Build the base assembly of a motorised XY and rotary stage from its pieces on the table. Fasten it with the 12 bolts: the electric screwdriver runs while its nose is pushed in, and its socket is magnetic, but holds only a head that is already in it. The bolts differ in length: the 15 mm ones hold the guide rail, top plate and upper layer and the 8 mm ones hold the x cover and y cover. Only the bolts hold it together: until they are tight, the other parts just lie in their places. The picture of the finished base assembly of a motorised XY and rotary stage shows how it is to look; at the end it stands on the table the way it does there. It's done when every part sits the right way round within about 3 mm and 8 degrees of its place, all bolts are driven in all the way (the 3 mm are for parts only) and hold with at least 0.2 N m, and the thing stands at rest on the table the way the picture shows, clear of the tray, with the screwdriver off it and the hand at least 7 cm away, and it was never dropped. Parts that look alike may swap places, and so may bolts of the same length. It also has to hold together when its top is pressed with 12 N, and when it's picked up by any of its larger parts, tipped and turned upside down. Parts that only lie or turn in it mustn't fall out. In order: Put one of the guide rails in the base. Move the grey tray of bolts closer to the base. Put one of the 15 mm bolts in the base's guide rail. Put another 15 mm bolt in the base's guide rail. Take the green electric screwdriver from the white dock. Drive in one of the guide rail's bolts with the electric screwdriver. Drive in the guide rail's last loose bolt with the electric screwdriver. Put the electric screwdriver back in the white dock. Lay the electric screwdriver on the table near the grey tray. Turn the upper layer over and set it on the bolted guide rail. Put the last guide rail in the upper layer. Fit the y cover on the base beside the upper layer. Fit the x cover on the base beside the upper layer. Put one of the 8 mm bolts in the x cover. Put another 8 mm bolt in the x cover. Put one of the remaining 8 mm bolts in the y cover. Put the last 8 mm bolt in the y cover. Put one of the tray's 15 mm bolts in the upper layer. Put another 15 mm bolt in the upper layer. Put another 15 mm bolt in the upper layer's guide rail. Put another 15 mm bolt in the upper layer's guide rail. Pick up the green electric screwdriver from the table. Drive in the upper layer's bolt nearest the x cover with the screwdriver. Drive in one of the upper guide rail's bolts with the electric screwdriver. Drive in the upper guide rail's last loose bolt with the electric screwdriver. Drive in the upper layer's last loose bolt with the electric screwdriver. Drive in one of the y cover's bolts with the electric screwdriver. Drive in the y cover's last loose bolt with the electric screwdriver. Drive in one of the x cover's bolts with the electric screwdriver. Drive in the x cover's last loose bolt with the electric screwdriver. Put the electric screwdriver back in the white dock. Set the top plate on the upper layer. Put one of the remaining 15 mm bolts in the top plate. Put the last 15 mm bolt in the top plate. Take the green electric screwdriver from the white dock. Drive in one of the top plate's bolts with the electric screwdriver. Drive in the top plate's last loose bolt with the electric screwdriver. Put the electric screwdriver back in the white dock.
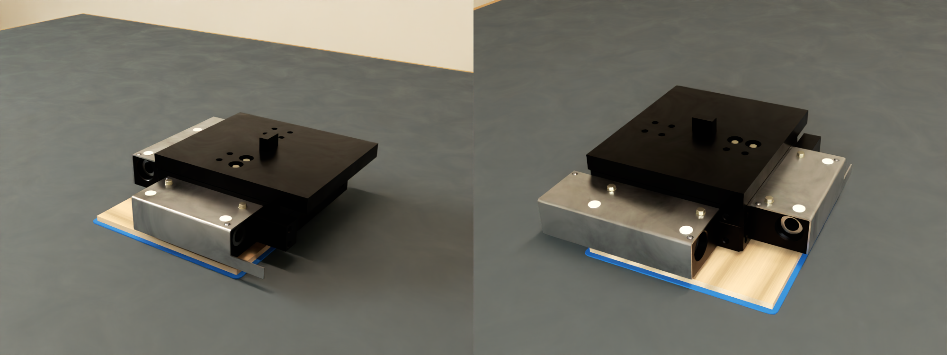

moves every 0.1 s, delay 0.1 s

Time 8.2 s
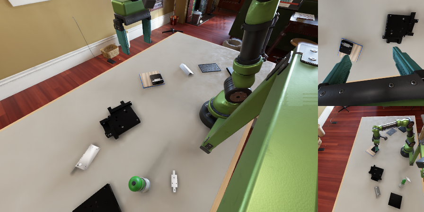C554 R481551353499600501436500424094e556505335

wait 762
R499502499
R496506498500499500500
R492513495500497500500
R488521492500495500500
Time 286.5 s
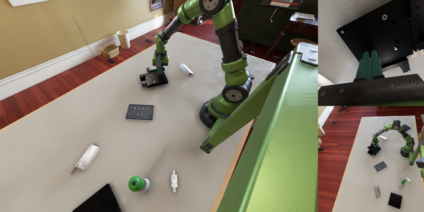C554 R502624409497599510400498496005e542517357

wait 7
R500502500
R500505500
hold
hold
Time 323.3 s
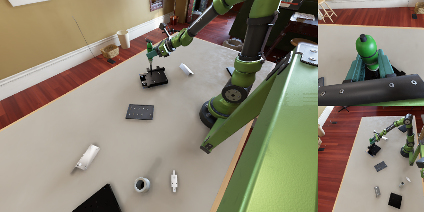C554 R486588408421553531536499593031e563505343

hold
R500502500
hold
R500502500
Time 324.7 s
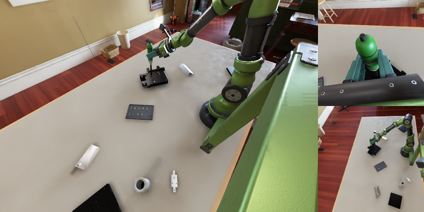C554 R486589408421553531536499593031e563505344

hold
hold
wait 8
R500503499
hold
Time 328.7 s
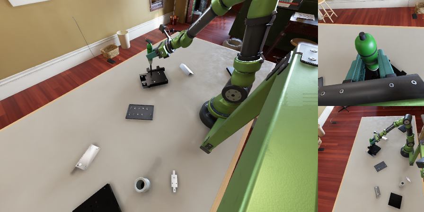C554 R486590408421553531536499593031e562505344

hold
hold
hold
hold
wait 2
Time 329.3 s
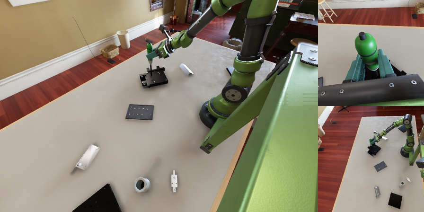C554 R486590408421553531536499593031e562505344

hold
hold
hold
hold
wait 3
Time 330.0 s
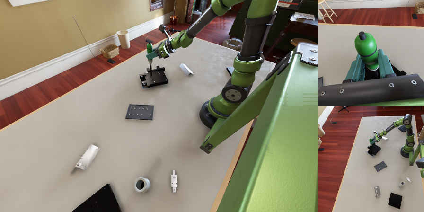C554 R486590408421553531536499593031e562505344

hold
hold
hold
hold
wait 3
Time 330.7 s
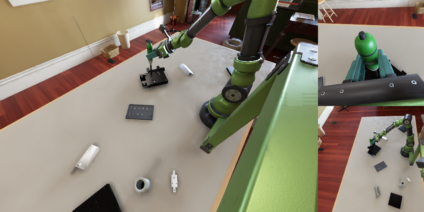C554 R486590408421553531536499593031e562505344

hold
hold
hold
hold
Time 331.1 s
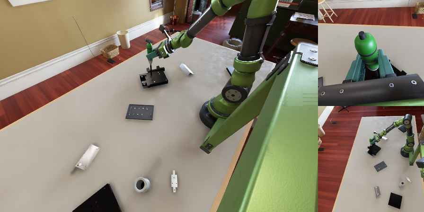C554 R486590408421553531536499593031e562505344

hold
hold
hold
hold
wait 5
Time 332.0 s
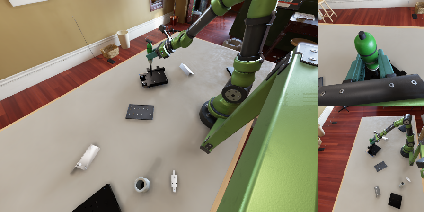C554 R486590408421553531536499593031e562505344

hold
hold
hold
hold
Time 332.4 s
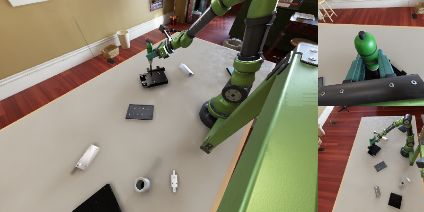C554 R486590408421553531536499593031e562505344

hold
R500503502497500499500
R499503507494500499500
R499504508493500499500
hold
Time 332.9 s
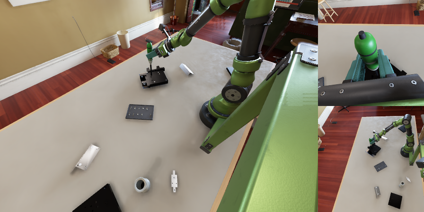C554 R486590410421555528536503593031e561506345

hold
hold
R498503498500500498500
R495504496502500495500
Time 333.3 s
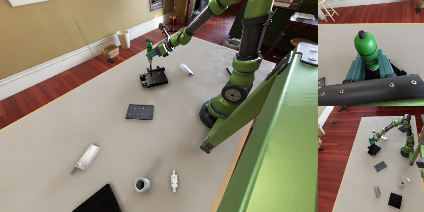C554 R486591411422556528536505593031e561506346

R494503493504500495500
R497503491506499497500
R501503490507499500500
R504503491506500502500
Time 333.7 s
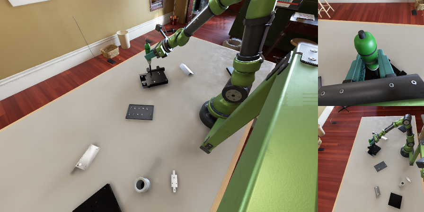C554 R484591408424557532536496593031e561505344

R507502494503500504500
R509502498501499506500
R509502502498500506500
R508503505495500505500
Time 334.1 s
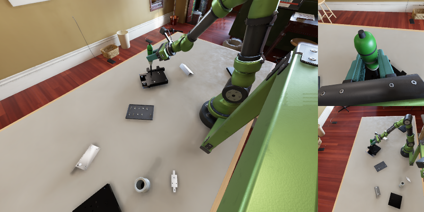C554 R487591406419549534536494593031e562505343

R505503507493499502500
R500503509492500499500
R497503505495500497500
R494503498500500494500
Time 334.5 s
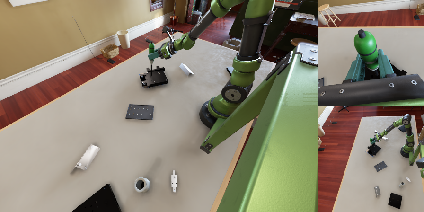C554 R488591409418549530536504593031e561506346

R494504495503500494500
hold
R499503499
hold
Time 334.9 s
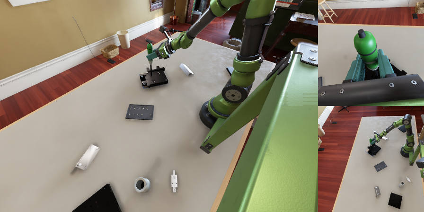C554 R486591408421552531536499593031e561505345

R500503499
hold
hold
hold
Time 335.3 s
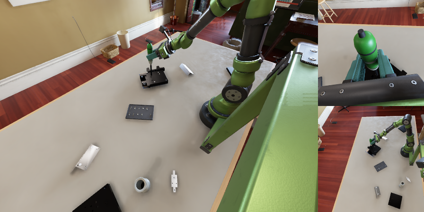C554 R486591408421552531536499593031e561505345

hold
R500503499
R500504499
hold
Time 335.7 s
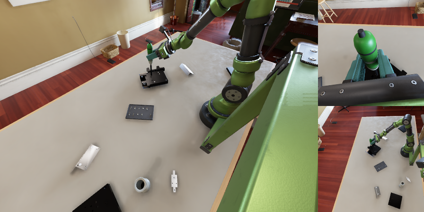C554 R486591408421552531536499593031e561505345

hold
hold
hold
hold
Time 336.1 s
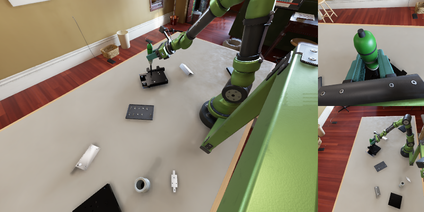C554 R486592408421552531536499593031e561505345

hold
hold
R500504499
hold
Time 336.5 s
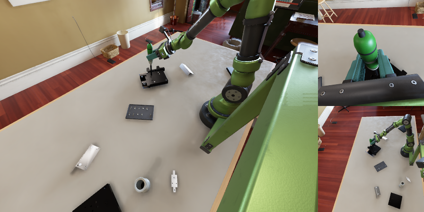C554 R486592408421552531536499593031e561506345

R500503499
hold
hold
R500504500
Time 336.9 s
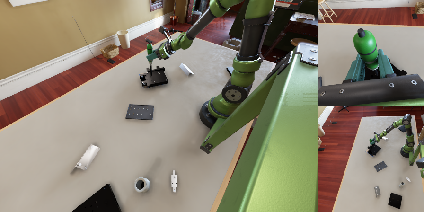C554 R486592408421552531536499593031e561506345

hold
hold
R500503499
hold
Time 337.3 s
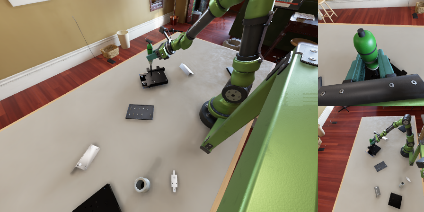C554 R486592408421552531536499593031e561506345

R500504499
hold
hold
hold
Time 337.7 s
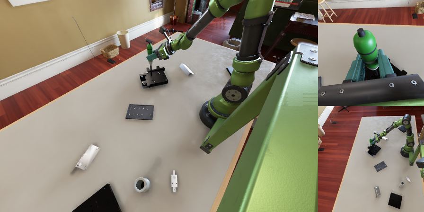C554 R486592408421552531536499593031e560506345

hold
hold
hold
hold
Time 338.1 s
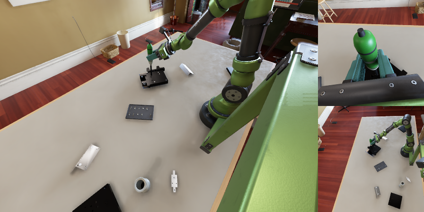C554 R486592408421552531536499593031e560506345

hold
R500504499
hold
hold
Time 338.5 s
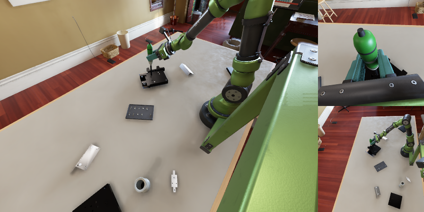C554 R486593408421552531536499593031e560506345

hold
hold
hold
hold
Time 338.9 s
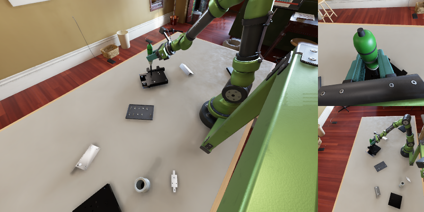C554 R486593408421552531536499593031e560506345

hold
hold
hold
hold
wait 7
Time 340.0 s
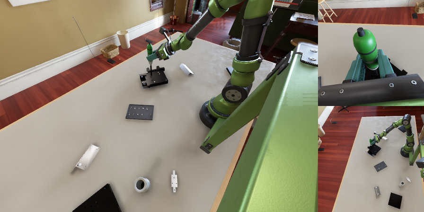C554 R486593408421552531536499593031e560506346

hold
hold
hold
hold
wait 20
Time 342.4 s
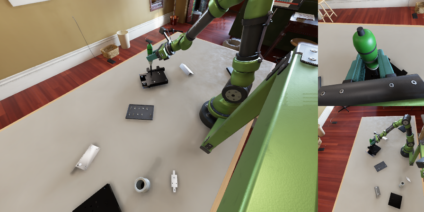C554 R486593408421552531536499593031e560506346

hold
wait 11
R500501499
R500499499
R500498499
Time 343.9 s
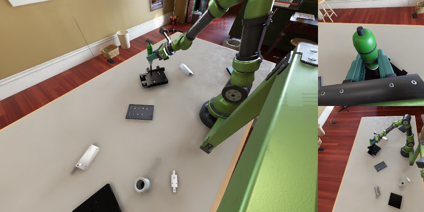C554 R486593408421552531536499593031e560506346

R500497500
R500496500
hold
hold
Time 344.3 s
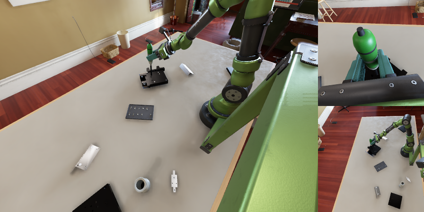C554 R486592408421553531536499593031e561506345

hold
hold
hold
hold
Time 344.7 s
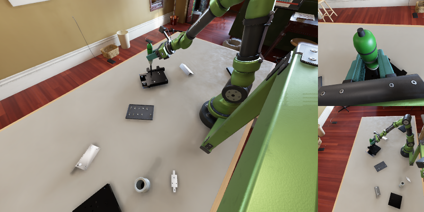C554 R486592408421553531536499593031e561506345

hold
hold
hold
hold
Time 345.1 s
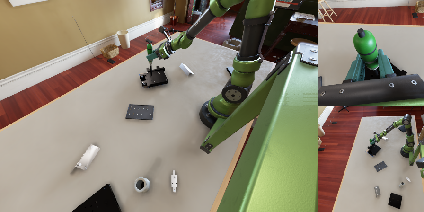C554 R486592408421553531536499593031e561506345

hold
hold
hold
hold
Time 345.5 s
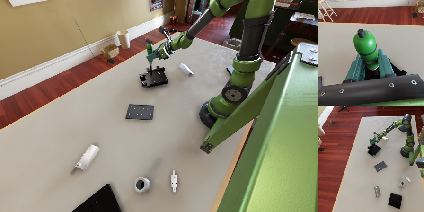C554 R486592408421553531536499593031e561506345

hold
hold
hold
hold
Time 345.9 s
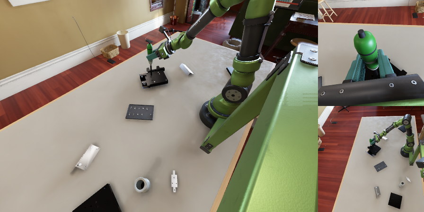C554 R486592408421553531536499593031e561506345

hold
hold
hold
hold
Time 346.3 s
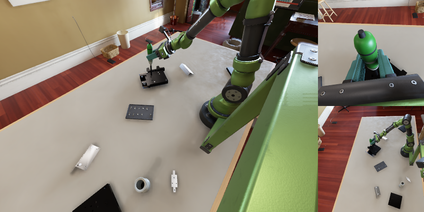C554 R486592408421553531536499593031e561506345

hold
hold
hold
hold
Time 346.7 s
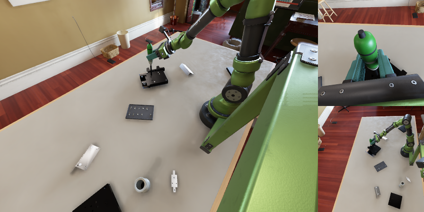C554 R486592408421553531536499593031e561506345

hold
hold
hold
hold
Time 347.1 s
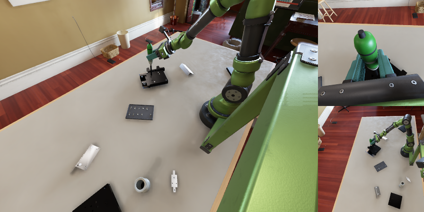C554 R486592408421553531536499593031e561505345

hold
hold
hold
hold
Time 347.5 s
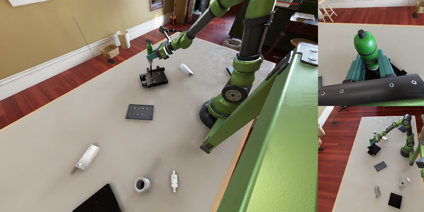C554 R486592408421553531536499593031e561505345

hold
hold
hold
hold
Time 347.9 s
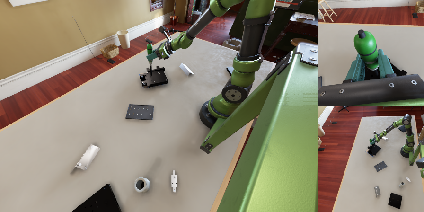C554 R486592408421553531536499593031e561505345

hold
hold
hold
hold
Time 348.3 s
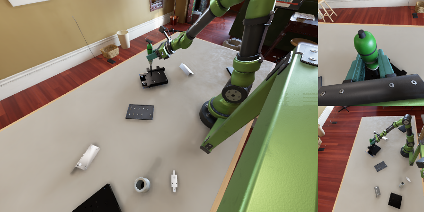C554 R486592408421553531536499593031e561505345

hold
hold
hold
hold
hold
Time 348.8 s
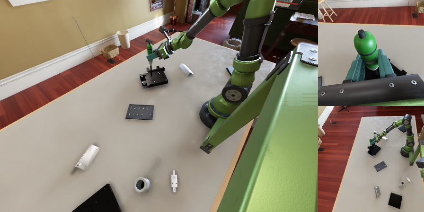C554 R486592408421553531536499593031e561505345

hold
hold
hold
hold
hold
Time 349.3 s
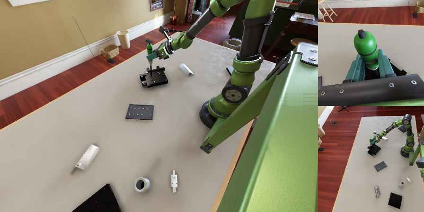C554 R486592408421553531536499593031e561505345

hold
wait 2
R500499499
R500498499
R499497499
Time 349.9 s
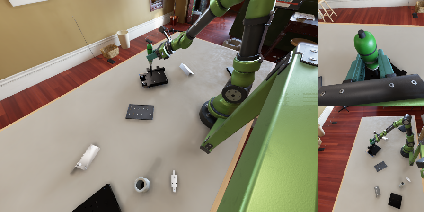C554 R486592408421553531536499593031e561505345

hold
R499496499
R500496499
hold
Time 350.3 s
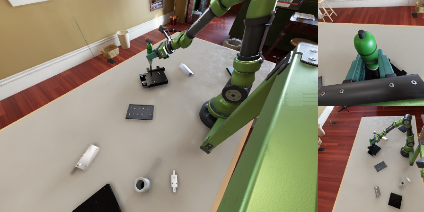C554 R486591408421553531536499593031e562505344

R500499499500500500500
hold
hold
hold
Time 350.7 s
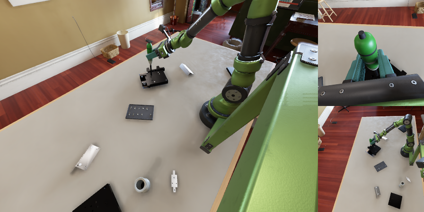C554 R486590408421553531536498593031e562505344

hold
R500501500
R500503500
R500505500
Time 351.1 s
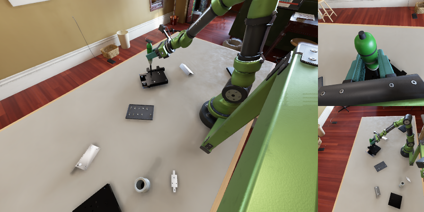C554 R486590408421553531536498593031e562505344

hold
R500504499
R500504500
R500502499
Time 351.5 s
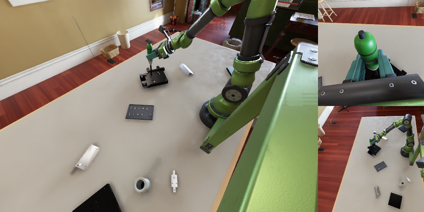C554 R486591408421553531536498593031e561505344

R500503499
R500504499
hold
hold
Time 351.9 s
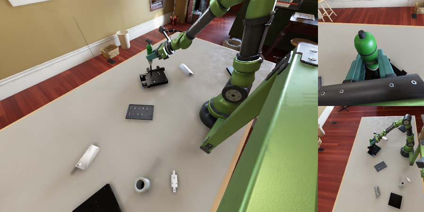C554 R486592408421553532536498593031e561505345

R500504499
hold
R500504500
hold
